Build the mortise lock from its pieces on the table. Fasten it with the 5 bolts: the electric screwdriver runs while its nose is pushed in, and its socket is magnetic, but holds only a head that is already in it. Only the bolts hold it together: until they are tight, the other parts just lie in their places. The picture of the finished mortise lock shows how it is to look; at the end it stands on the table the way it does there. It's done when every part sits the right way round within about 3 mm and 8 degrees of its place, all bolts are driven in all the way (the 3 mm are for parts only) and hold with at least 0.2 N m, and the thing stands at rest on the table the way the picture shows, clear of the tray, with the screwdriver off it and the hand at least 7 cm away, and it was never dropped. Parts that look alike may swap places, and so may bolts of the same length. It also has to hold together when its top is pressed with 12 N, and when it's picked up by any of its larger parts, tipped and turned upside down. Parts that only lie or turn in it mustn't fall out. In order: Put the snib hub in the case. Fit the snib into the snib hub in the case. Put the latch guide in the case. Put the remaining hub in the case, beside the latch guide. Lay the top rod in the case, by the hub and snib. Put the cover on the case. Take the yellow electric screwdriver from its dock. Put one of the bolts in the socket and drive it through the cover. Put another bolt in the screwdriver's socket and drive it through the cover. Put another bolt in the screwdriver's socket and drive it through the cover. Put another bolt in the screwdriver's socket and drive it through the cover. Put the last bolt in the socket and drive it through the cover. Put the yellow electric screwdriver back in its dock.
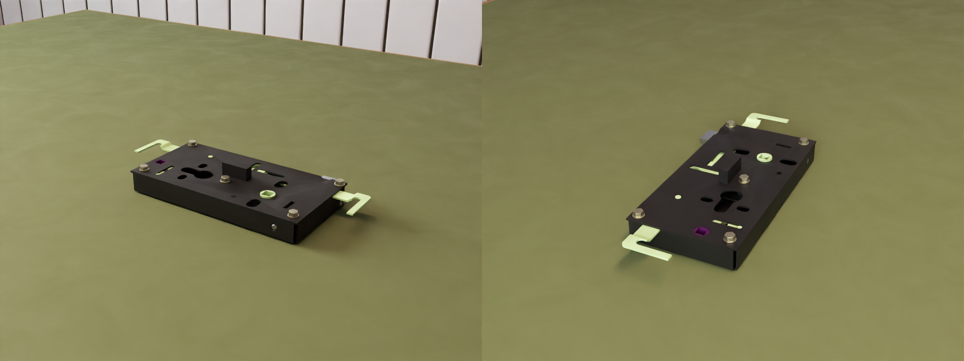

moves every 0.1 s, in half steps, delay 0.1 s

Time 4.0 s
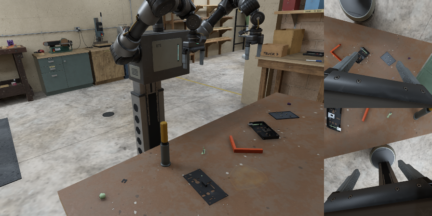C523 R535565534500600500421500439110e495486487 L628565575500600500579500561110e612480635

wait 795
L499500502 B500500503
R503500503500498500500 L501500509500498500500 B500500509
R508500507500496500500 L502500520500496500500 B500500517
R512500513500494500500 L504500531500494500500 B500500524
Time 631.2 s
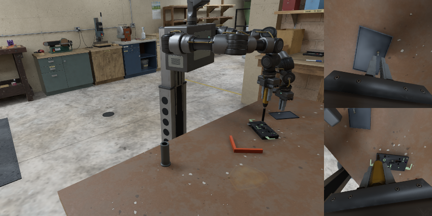C523 R638617537503600501539500408028e582536514 L682650571500600500484500599012e666541618

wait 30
L500502500
L498508499
L499516497
L499524497500502500500
L499526497
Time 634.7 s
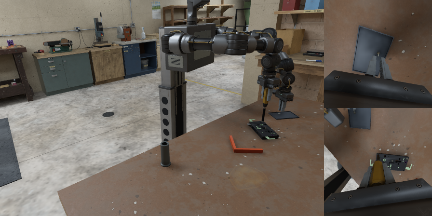C523 R638617537503600501539500408028e582536514 L682653570500600500485500599012e665543617

L498522499
L500514500
L500510500
L500508500
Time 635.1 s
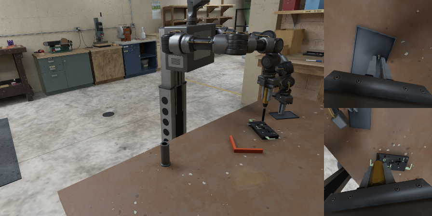C523 R638617537503600501539500408028e582536514 L682656570500600500485500599012e665546616

hold
hold
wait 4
L500502500500500500488
hold
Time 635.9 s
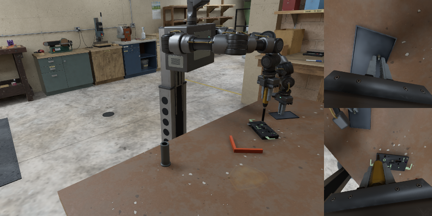C523 R638617537503600501539500408028e582536514 L682657570500600500485500599008e664547616

hold
hold
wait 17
R500494500 L499498502
R499488502e500482500 L499492502
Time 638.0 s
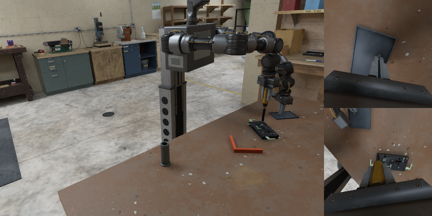C523 R638617537503600501539500408028e582536514 L682657570500600500485500599003e664547616

R495474507e499464502 L499474502
R490458516e497450501 L496456501497498501500
R482438532e494428504 L485452501492492506500
R478424545500502500500e492408512 L472454501483486511500
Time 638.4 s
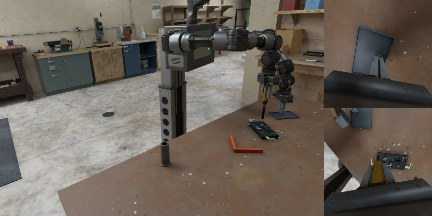C523 R637613538503600501539500408028e582531514 L682652570500600500485500599003e666543617

R471424551e490404518 L451458502472476520500
R470428555502504501500e486408521 L432458501461468531500
R466424560e484406526 L419458501454462539500
R465422562e484416526 L413460501455460543500
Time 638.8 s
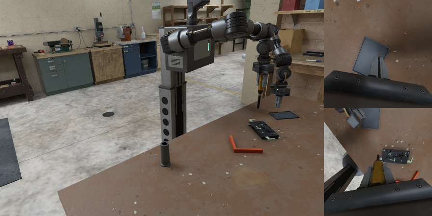C523 R632597549503600501537500407028e579508518 L670643570487596477465517592003e678539640

R470432553500502500500e486432527 L411460500455460548500
R476450543e489446526 L411458500456462552500
R486472527 L415458501458466557500
R493486514 L416456502460470560500
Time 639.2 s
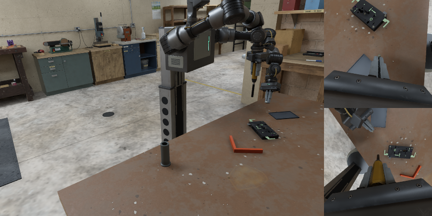C523 R626585559503600501536500407028e576497522 L653634570469577444435526572003e682550665

R497496508 L416456504461474561500
L418458505463476561500
L423464500467482556500
R498498499 L431474490474486548500
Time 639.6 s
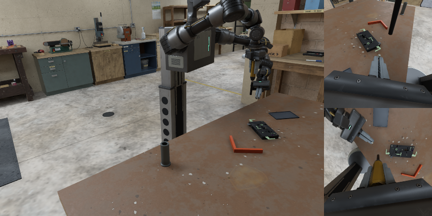C523 R625584560503600501536500407028e576496523 L637626571456544422416510554003e678566680

L445488474483492530500e482552490
L460502463491496514500
L470512458
L472514458499500502500
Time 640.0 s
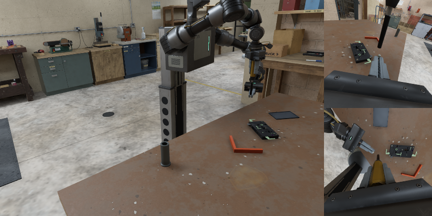C523 R625584560503600501536500407028e576496523 L627624565453527416413500549003e675575676

L480508472
L490504486
L498502495
hold
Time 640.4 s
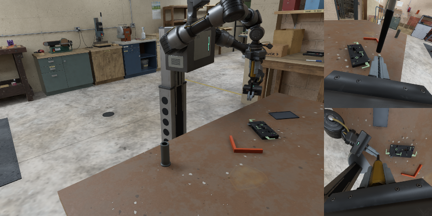C523 R625584560503600501536500407028e576496523 L624625560453527416413500549003e675577672

hold
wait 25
L501498503497500501500
L504494501
L506486502495500502500
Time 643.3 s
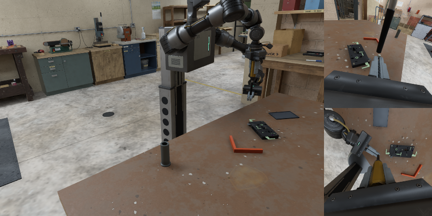C523 R625584560503600501536500407028e576496523 L624625560453526416413500549003e674577672

L506480500493500502500
L504482501495500502500
L502486501
hold
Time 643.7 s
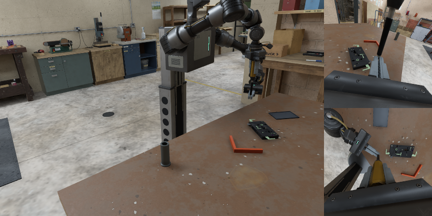C523 R625584560503600502536500407028e576496523 L625622560453523415413500549003e675577673

hold
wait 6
L500500500
L503502499
L502500501
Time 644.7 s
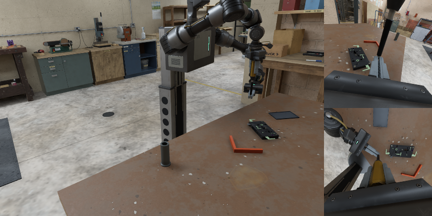C523 R625584560503600501536500407028e576496523 L625622560453523415413500549003e675577673

L500496500
hold
hold
hold
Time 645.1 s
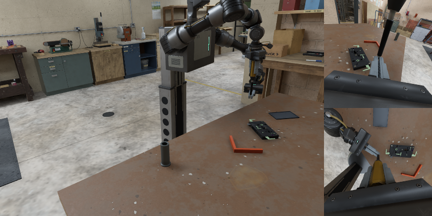C523 R625584560503600501536500407028e576496523 L625622560453523415413500549003e675577673

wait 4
L500496500
L500494500
L500490500
L500490500
L500490500
